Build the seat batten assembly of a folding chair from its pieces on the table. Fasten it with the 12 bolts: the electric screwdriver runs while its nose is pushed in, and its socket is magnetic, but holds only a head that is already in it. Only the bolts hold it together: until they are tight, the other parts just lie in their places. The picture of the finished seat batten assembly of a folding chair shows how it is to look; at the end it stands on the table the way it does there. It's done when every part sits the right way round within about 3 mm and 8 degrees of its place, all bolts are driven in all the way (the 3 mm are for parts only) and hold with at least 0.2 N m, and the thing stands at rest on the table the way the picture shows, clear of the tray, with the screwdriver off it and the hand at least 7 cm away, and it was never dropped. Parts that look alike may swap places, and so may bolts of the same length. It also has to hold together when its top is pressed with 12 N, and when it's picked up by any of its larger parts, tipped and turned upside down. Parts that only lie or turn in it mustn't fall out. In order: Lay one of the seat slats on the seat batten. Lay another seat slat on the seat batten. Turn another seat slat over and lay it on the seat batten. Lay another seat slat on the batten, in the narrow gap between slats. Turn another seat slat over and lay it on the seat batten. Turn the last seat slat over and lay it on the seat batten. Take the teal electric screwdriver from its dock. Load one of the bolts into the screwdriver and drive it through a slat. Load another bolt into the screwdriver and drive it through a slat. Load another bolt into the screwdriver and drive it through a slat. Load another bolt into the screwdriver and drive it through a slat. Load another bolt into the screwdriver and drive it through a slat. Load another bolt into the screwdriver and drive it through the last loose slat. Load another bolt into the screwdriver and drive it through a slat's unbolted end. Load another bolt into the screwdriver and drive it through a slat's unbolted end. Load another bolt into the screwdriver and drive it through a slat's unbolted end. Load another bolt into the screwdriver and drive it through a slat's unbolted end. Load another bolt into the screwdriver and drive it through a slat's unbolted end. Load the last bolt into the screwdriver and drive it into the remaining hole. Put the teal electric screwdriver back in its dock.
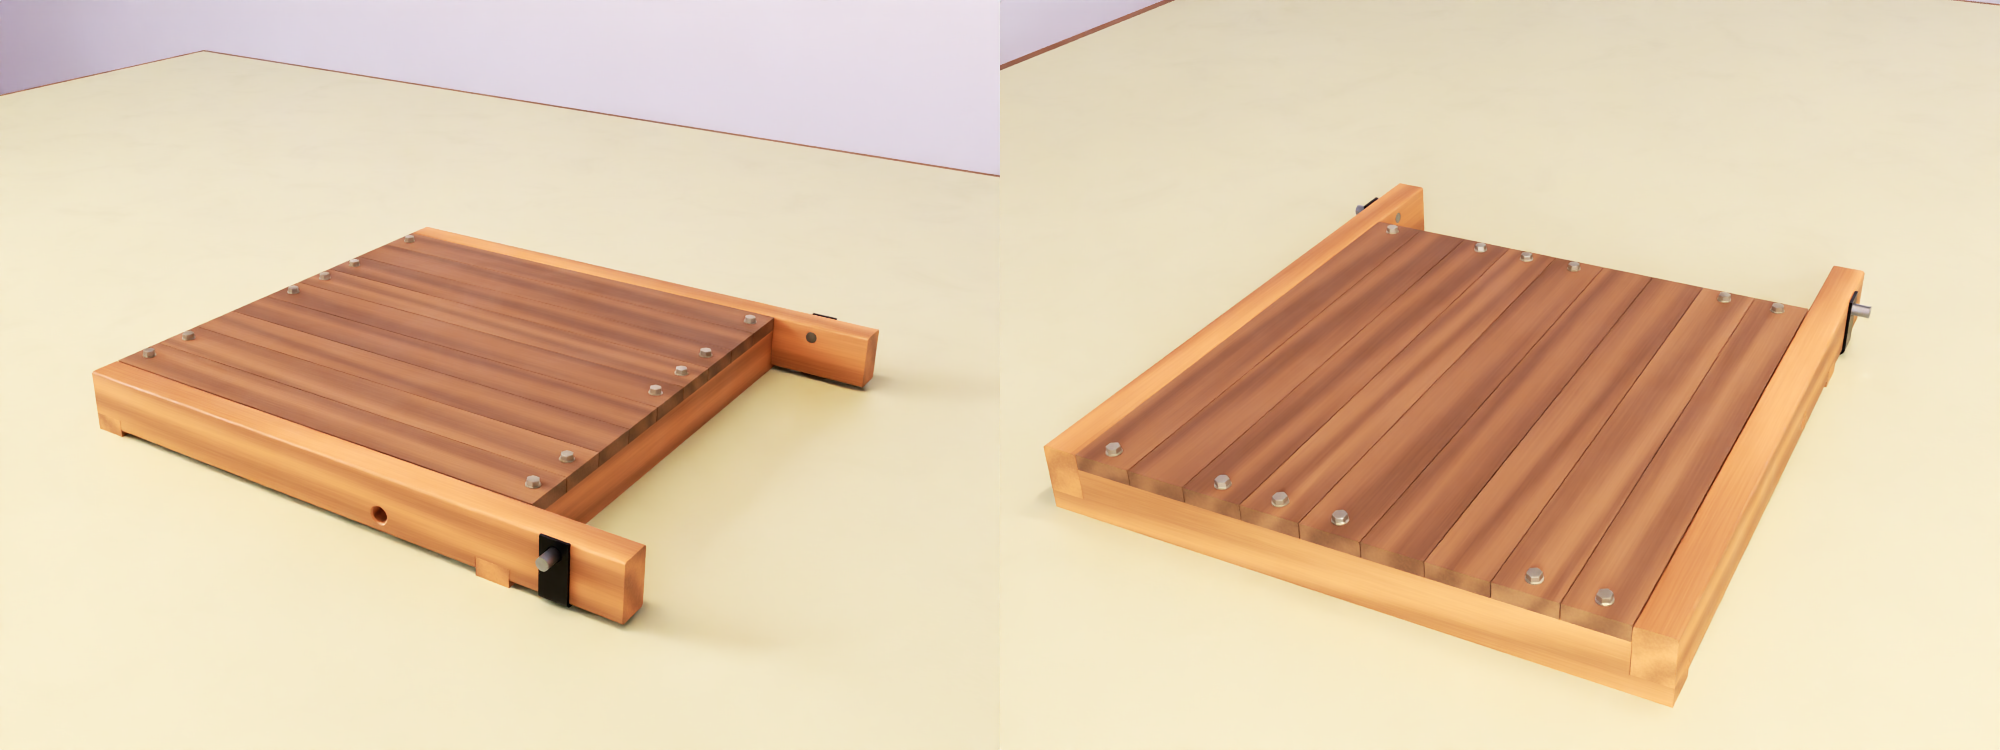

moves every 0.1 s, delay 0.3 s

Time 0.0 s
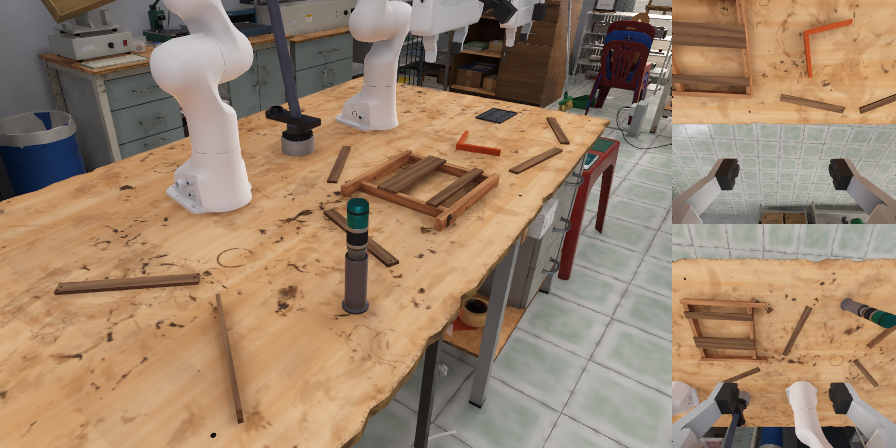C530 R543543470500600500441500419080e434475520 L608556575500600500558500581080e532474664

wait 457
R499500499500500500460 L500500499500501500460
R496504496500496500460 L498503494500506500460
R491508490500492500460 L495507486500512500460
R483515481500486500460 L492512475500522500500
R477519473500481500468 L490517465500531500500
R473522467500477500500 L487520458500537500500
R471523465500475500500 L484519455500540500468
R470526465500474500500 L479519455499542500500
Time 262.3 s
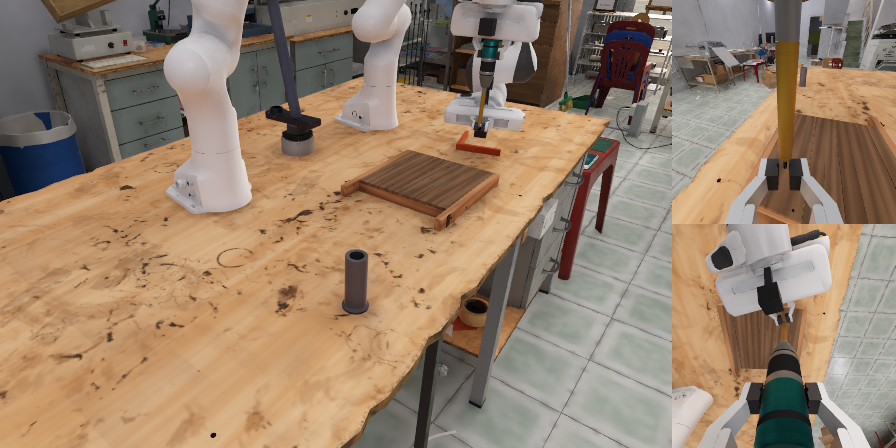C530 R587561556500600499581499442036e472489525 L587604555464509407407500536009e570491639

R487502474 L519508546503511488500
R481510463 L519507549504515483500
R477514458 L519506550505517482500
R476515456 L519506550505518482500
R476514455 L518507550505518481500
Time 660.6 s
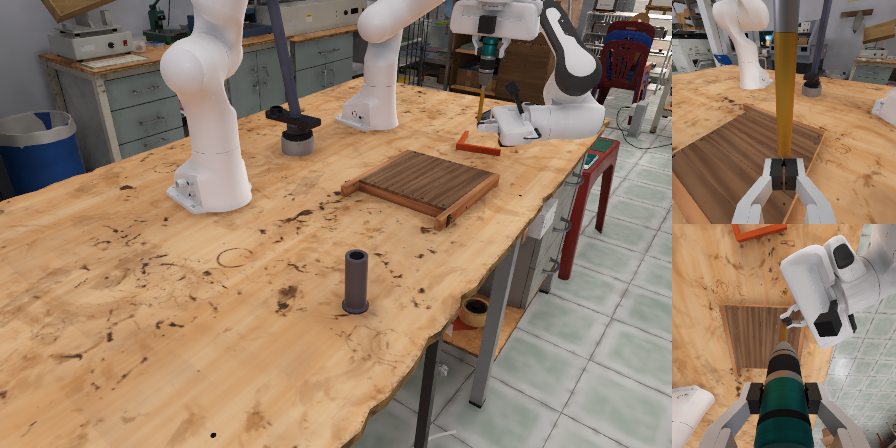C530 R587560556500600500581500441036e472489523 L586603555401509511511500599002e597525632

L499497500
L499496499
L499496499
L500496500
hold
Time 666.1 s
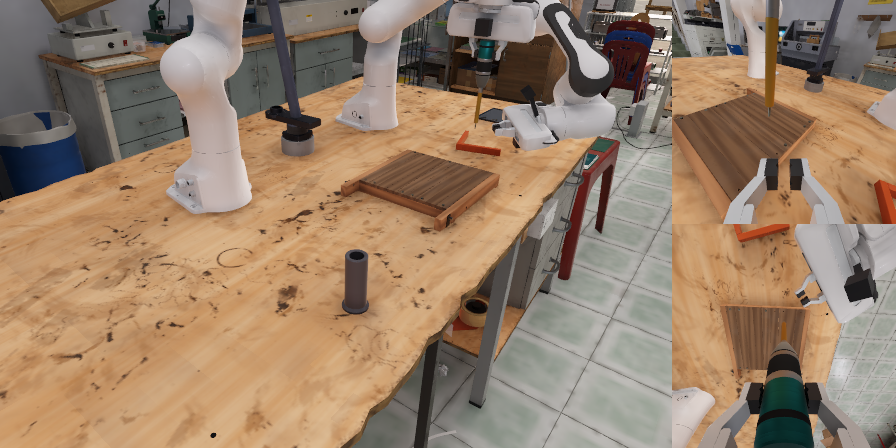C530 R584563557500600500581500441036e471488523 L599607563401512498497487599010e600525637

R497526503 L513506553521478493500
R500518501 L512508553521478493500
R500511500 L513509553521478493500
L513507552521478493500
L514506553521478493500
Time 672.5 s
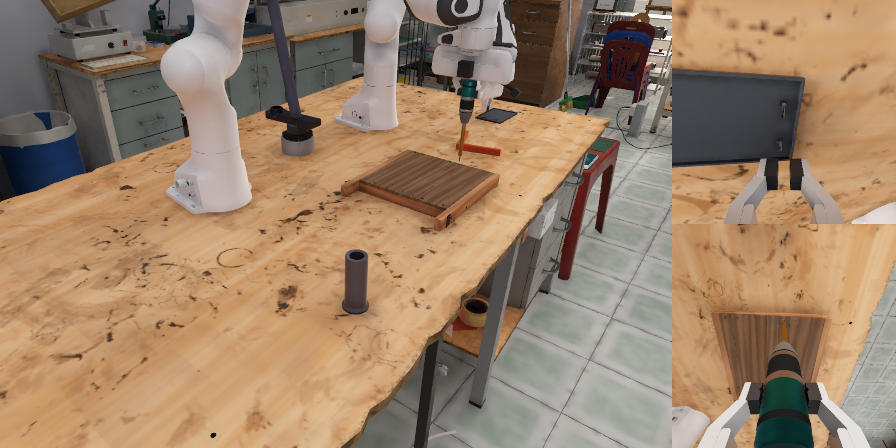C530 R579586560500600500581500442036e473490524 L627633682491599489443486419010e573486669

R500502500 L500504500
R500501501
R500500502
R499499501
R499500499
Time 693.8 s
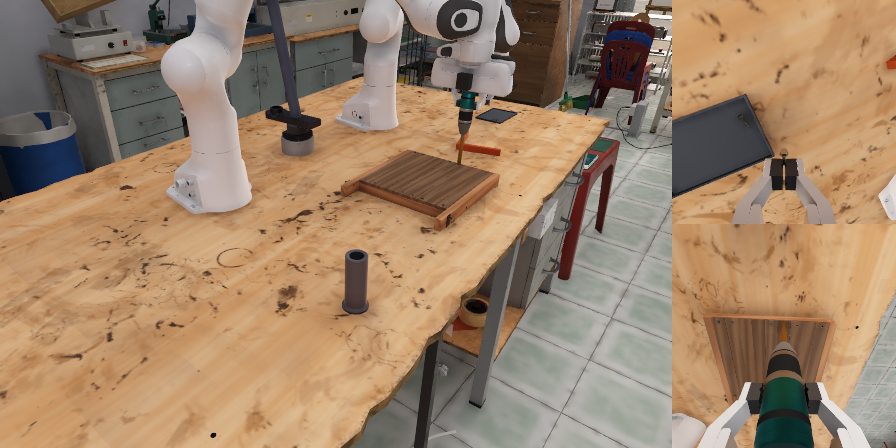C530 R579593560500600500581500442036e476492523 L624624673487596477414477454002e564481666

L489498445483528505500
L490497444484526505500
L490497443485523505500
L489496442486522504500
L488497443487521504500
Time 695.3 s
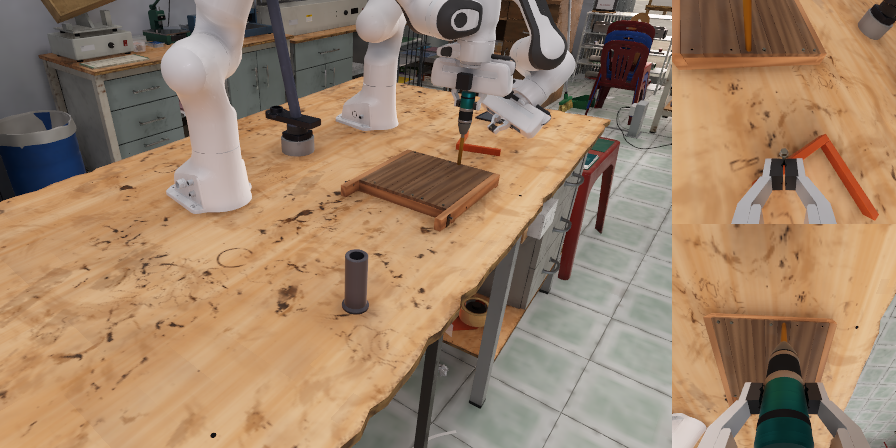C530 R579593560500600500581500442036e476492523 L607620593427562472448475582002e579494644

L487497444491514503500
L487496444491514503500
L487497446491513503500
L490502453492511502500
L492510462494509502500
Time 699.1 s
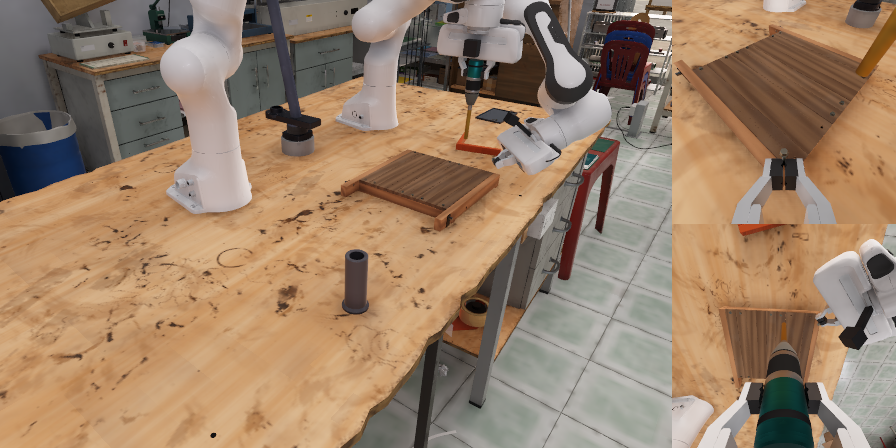C530 R581571559500600500581500442036e471488524 L597622544413548492491500600002e589520623

R506491499 L492490522496486518500
L491490520496487517500
R500498500 L489489513497490513500
L485488504498494507500
L483488497499498503500
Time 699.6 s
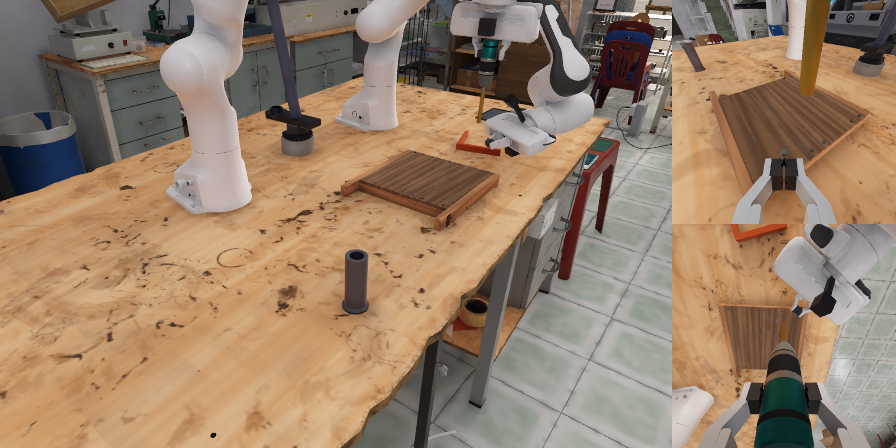C530 R587561556500600500581500441036e473489523 L593614554408522469469501595002e592514634

L489491496
L495495498
hold
R500499500
hold
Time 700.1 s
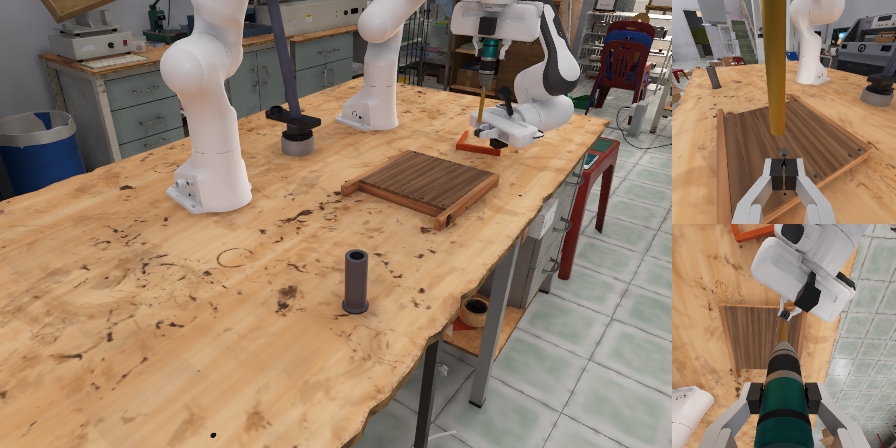C530 R587560556500600500581500442036e473489523 L586608556409510459459500591002e591509638

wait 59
L500499499
L500497498
L500494497
L500492497
L500492499
L500494500
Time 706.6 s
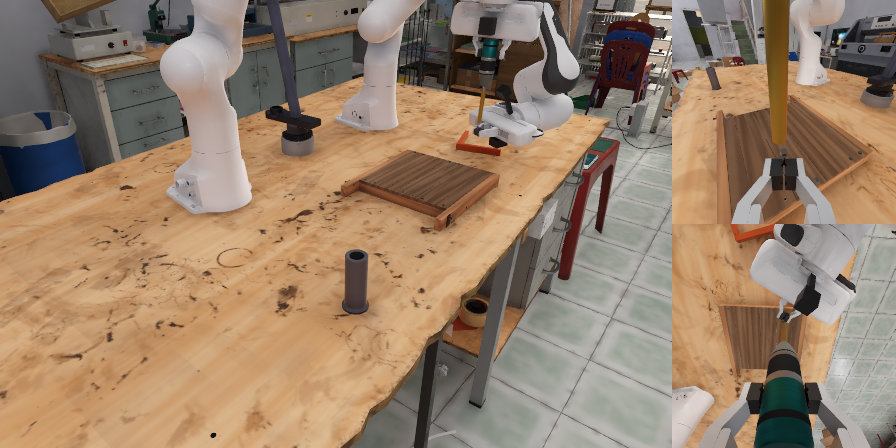C530 R587560556500600500581500441036e473489523 L586607556409510459459500591002e590509638

L501496500
L502498499
L503498499
L502498502
L500498503500500501500
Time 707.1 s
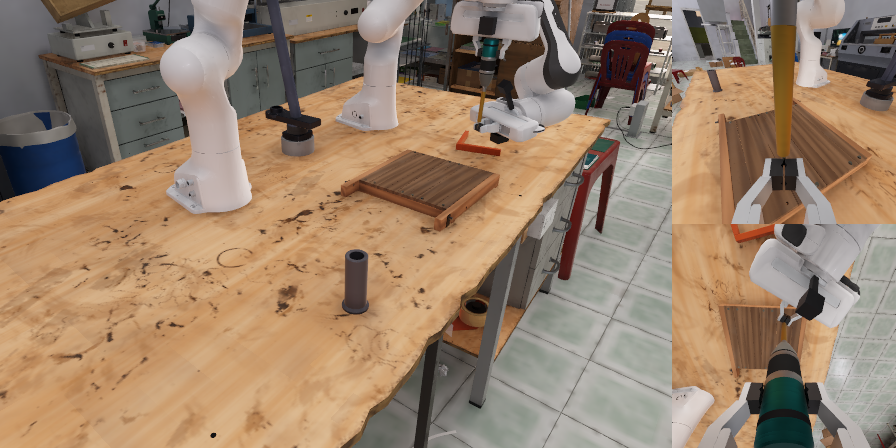C530 R587560556500600500581500441036e473489523 L586604555409510459459500591002e589507639

L499498503
L497498502
L497498500
L498498497
L500498496
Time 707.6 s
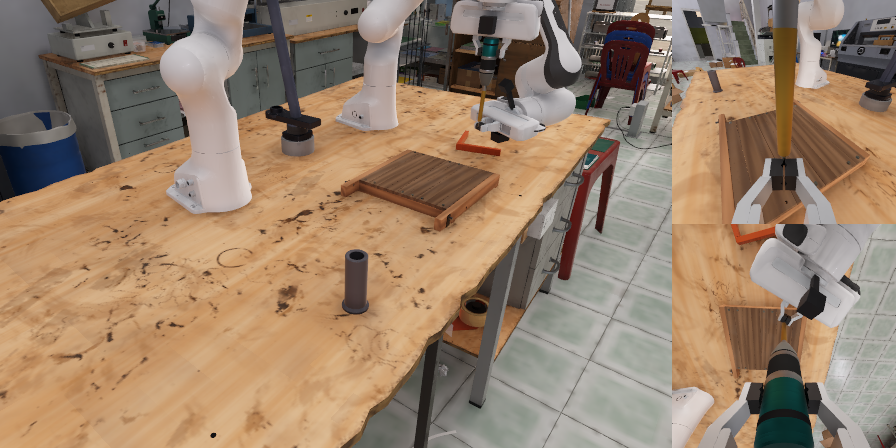C530 R587560556500600501581500442036e472489523 L586604556409509459459499591002e589507639

L501498497
L503499499
L503498500
L502498503
hold
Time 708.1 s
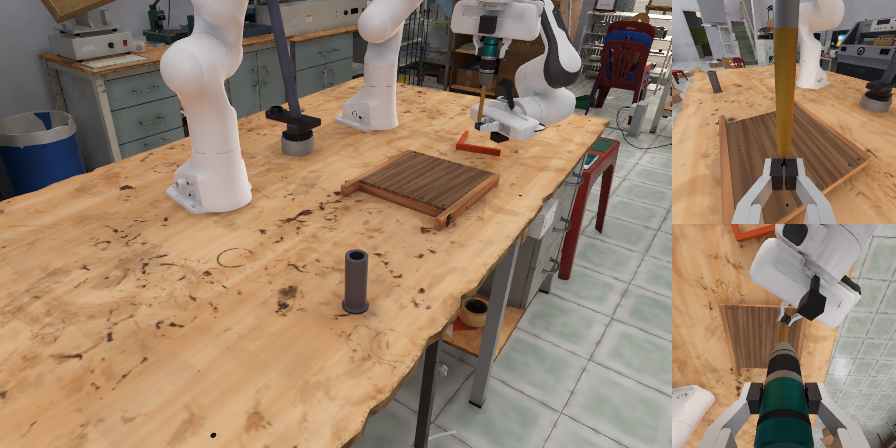C530 R587560556500600500581500441036e473489523 L586603555409509459459499591002e589507639

L499497501
L498496499
L499495499
L500495500
hold
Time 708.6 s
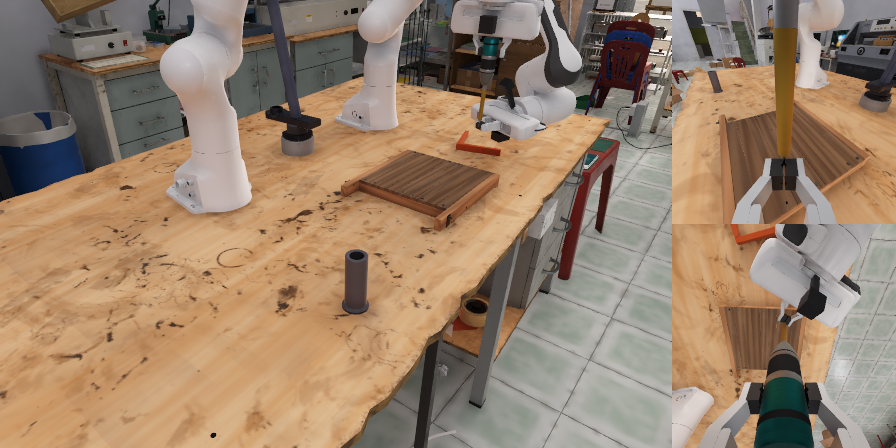C530 R587560556501600501581500442036e472489523 L586603555409509459459499591002e589506639

L500499500
L500503499
L500504499
L500503500
L500501500
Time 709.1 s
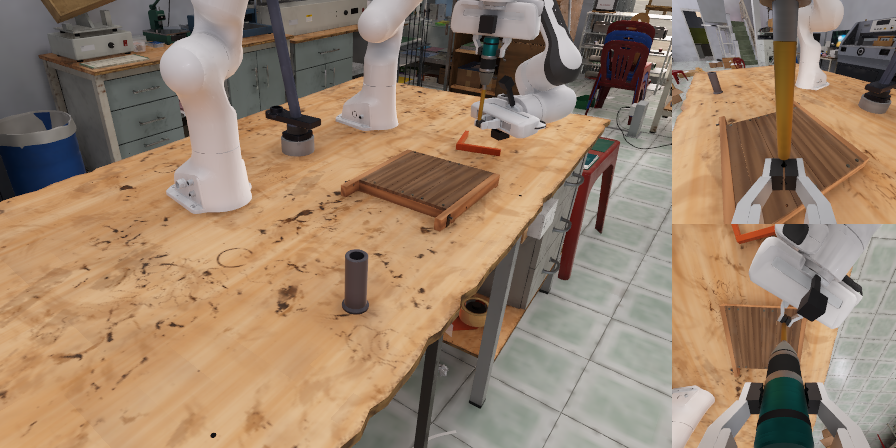C530 R587560556500600500581500442036e472489523 L586602555409509459459499591002e588506639

hold
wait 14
L500500500500500500514
L500500500500500500508
hold
hold
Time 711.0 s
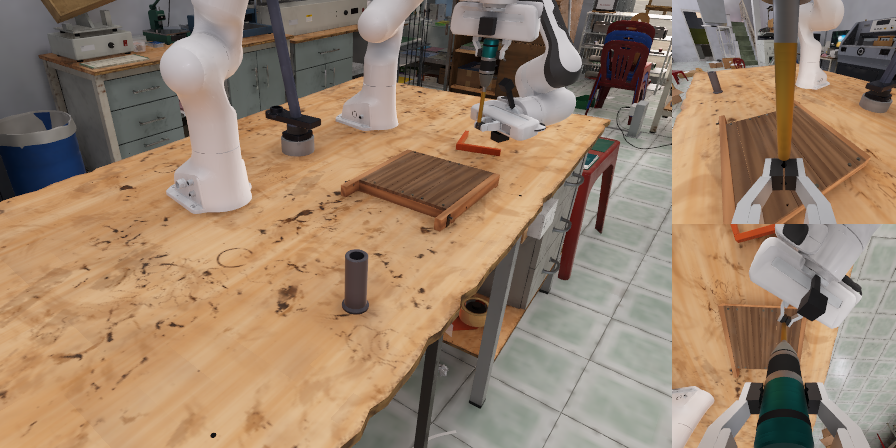C530 R587561556500600500581500441036e473489523 L586603555409509459459499591002e589507639

hold
hold
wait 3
L505502502
L512504505
R500498500 L522507512502498500500
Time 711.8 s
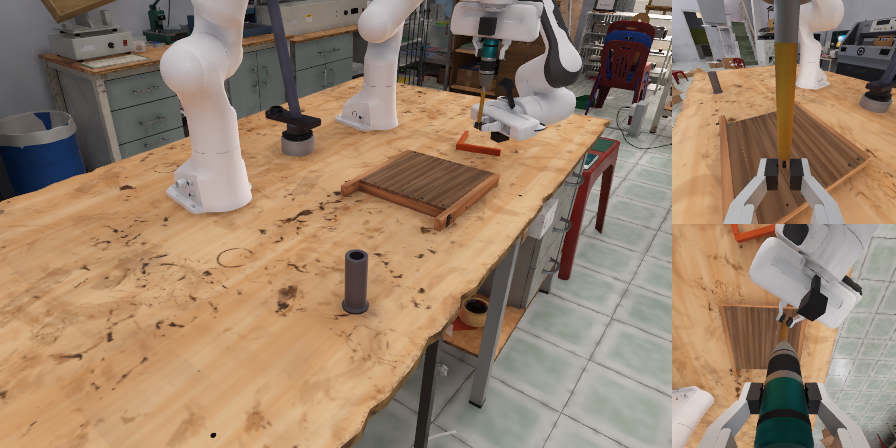C530 R587561556500600500581500441036e473489523 L586603555409509459459499591010e589507639

R499497500 L529510520505496500500
R497507501 L529512533510490499500
R494525501 L522511544517485499500
R493539502 L519508551521481499500
R494542501 L519506553522480499500
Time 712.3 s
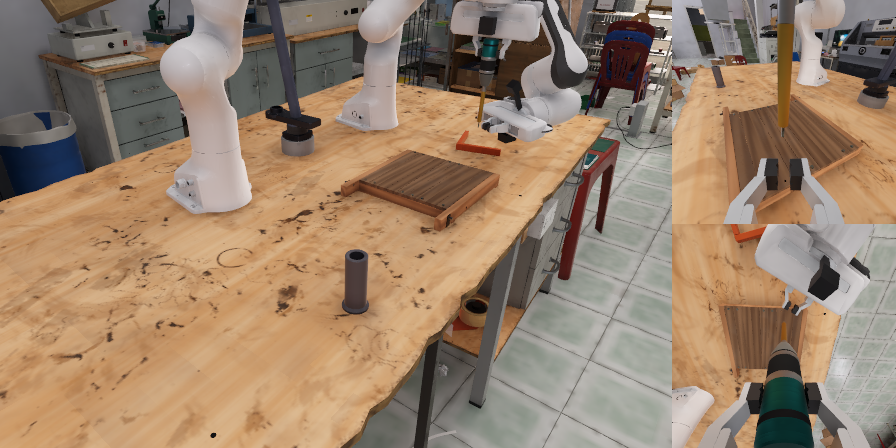C530 R587560556500600500581500441036e472489523 L594606560410511457457497590010e591509641

R497537501 L519506553522479499500
R499530501 L517507551522480499500
R500521500 L517509551523480499500
R500514500 L519508552523481499500
R499508500 L520509553523481499500
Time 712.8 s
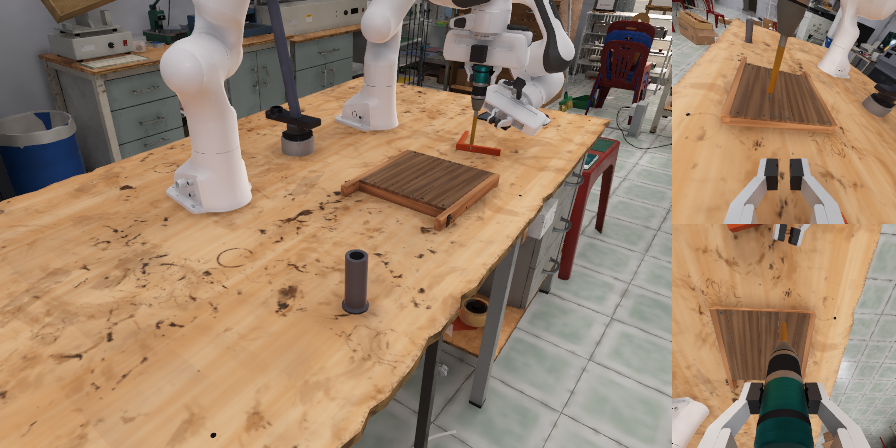C530 R584578556500600500581500441036e474491523 L605610585428530437430469565010e583496651

L520511554522481499500
L520511554523480499500
L521509555523480498500
L521506554523481498500
L521506553523481499500
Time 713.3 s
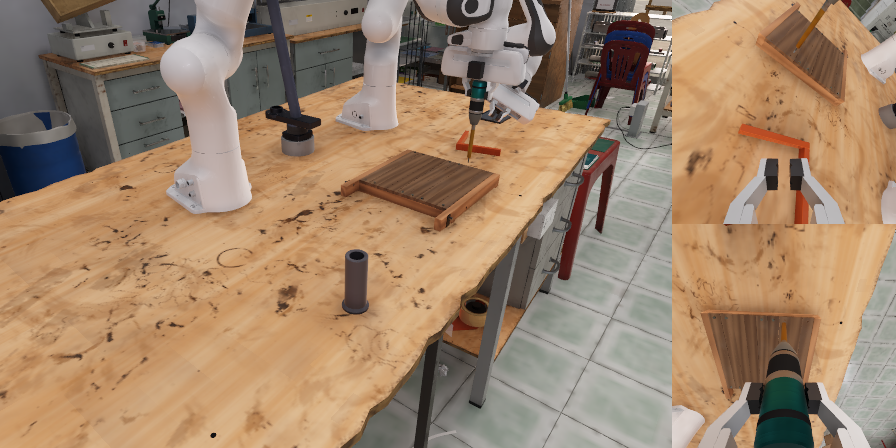C530 R584585557500600500581500442036e477492522 L614615613453557433415452519010e573486659

L520506553523481499500
L518506553523481499500
L518505554523480499500
L520505555524480499500
L520506554523481499500
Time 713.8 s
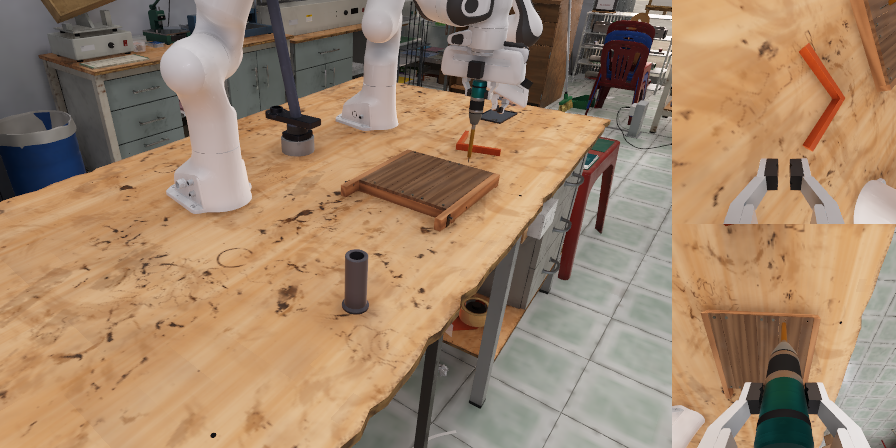C530 R584585557500600500581500442036e477492522 L624619641476582448417455468010e566482663

L518508550522482499500
L514513540518486499500
L508519525512491499500
L503521512506496499500
L501517504
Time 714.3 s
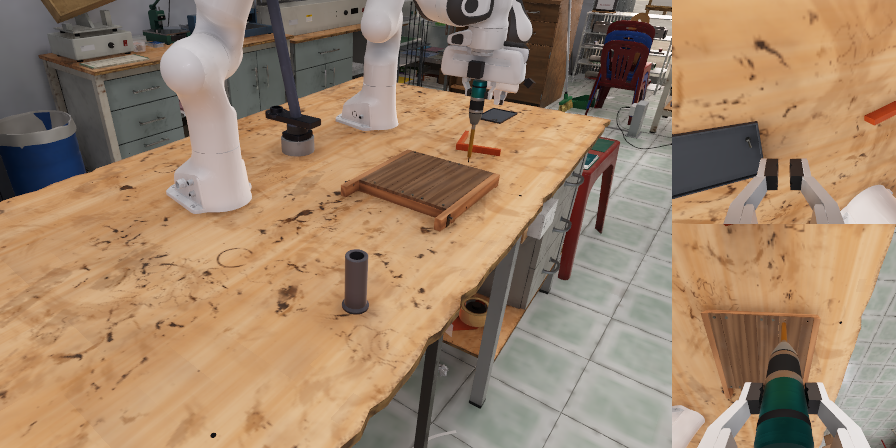C530 R584585556500600500581500442036e477492522 L633622669489597478436477426010e567483665

L500511501
L500505499501501500500
hold
hold
hold
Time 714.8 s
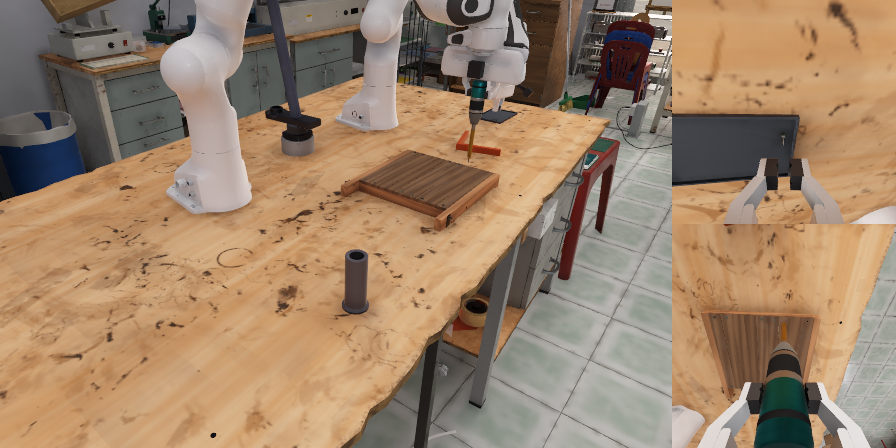C530 R584585557500600500581500442036e477492522 L635630677491599488443485419010e575487663

hold
hold
hold
hold
hold
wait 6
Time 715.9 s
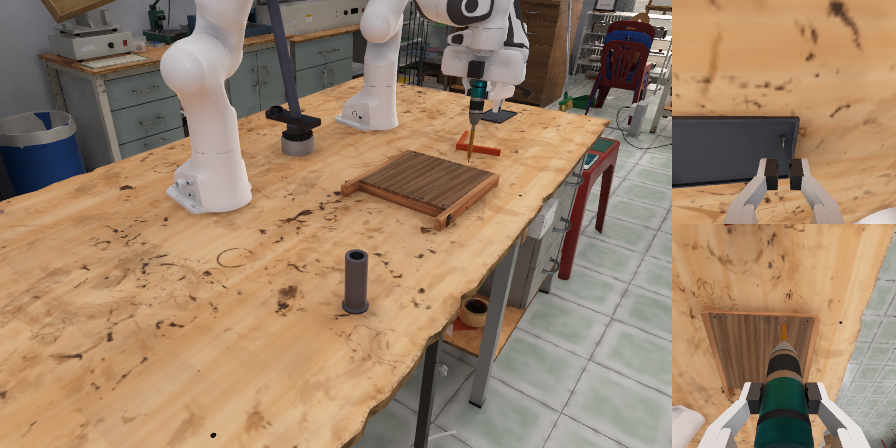C530 R584585556500600500581500442036e477492522 L635631676491599489443486419010e575487662

hold
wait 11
R500500500 L500504500
R501502499 L499511500500499500500
R501504499 L498516500
R500505499 L499515500e512509503
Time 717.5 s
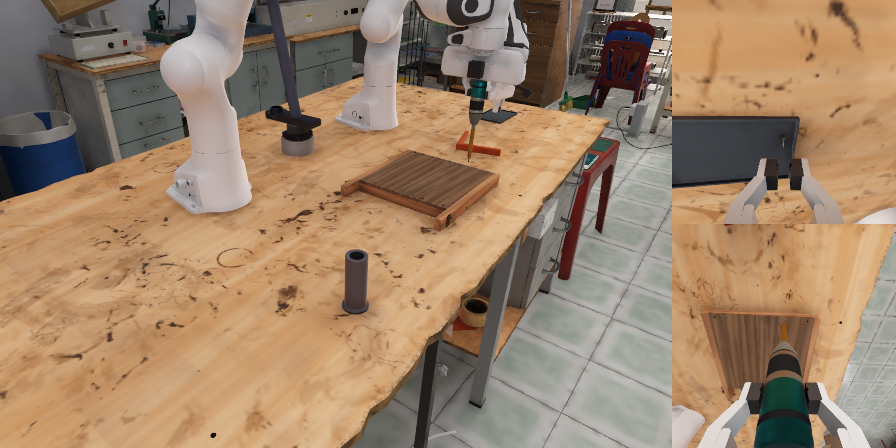C530 R584585556500600500581500442036e477492522 L635631676491599489443486419010e575487662

R500505500 L500511501
R500505499 L500507500
R501503500 L500504499
R501501501
hold
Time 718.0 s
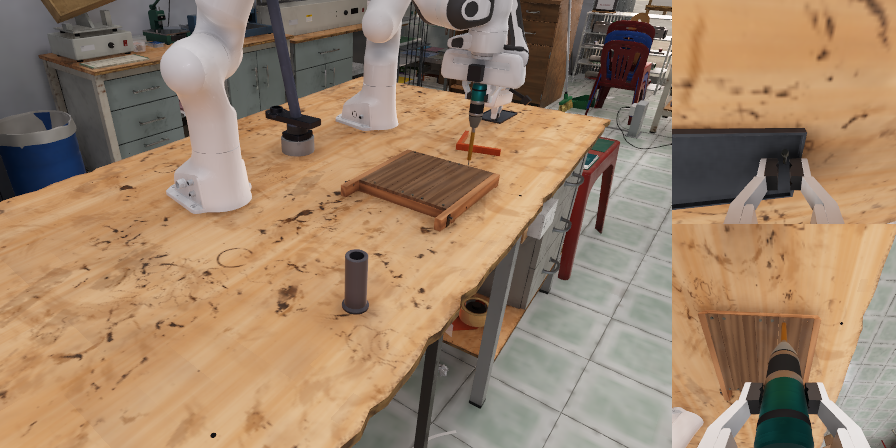C530 R584587556500600500581500442036e477493522 L635637676491599489443486419010e580491663

R498500501 L500500500
R498500499
R498500498
R500500497
R502500498
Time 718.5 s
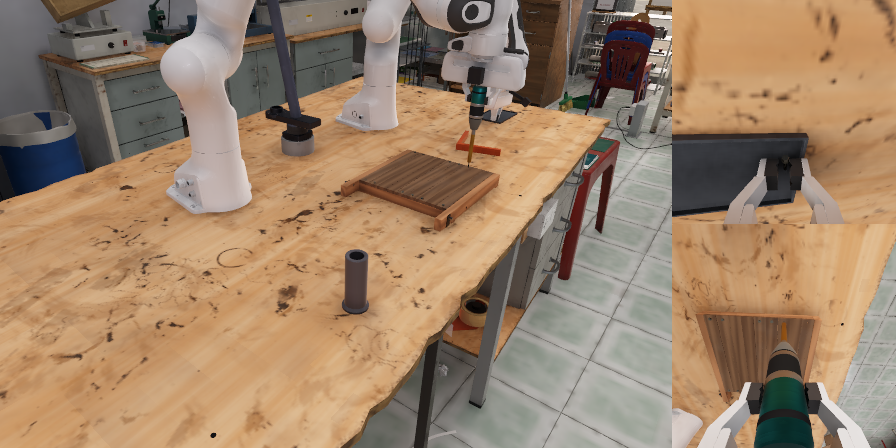C530 R584588556500600500581500442036e478493522 L635638676492599489443486419010e581492663

R503500500
R502500502
R500500503
hold
R499500500
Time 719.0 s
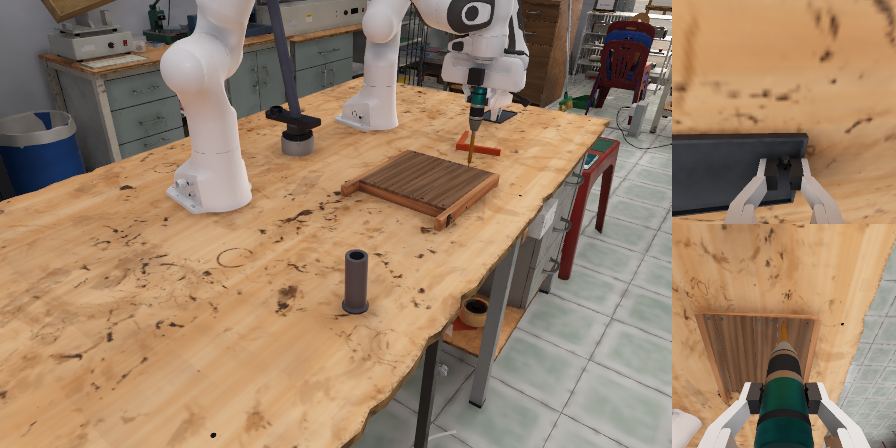C530 R584589556500600500581500442036e478493522 L635638676492599489443486419010e581492663

R499500500
hold
hold
hold
hold
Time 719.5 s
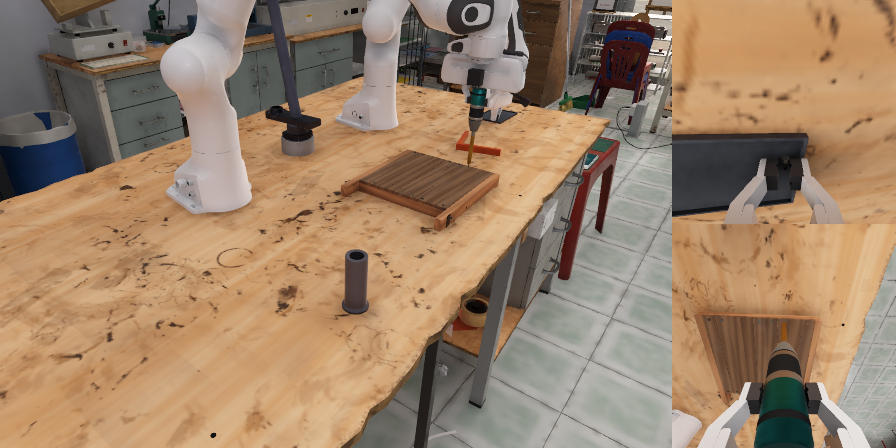C530 R584589556500600500581500442036e478494522 L635638676492599489443486419010e581492663

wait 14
L500499500
hold
hold
hold
hold
hold
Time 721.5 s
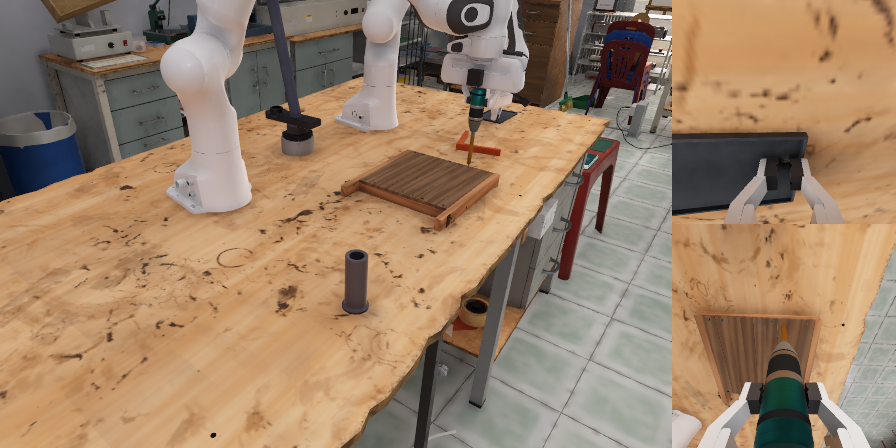C530 R584589556500600500581500442036e478493522 L635638676492599489443486419010e581491663

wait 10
L500500500500500500497
hold
hold
hold
hold
hold
L500500500500500500496
hold
hold
L500500500500500500508
